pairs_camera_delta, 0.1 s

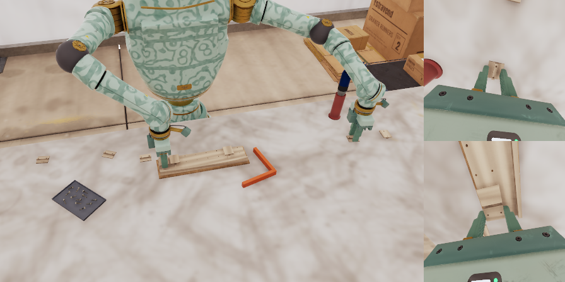R -169 65 1272, -1 72 69, 23 68 -70, 40. L 537 -21 1382, 0 73 69, 7 69 -73, 26. Base. Camera 1711, 0 -73 -69

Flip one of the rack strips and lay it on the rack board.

R: position x=+0 y=+1 z=+0 rotation rx=+0.1 ry=+0.0 rz=+0.0 grip=+16 | L: position x=+0 y=+1 z=+0 grip=-26
